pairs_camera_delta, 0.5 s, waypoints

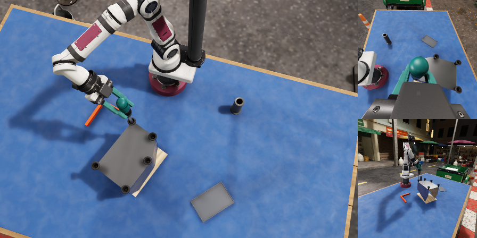R -169 -30 1028, 59 49 64, -42 87 -27, 34. Camera 1307, -1 -30 -95

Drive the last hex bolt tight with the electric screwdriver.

position x=+1 y=-1 z=-2 grip=-10
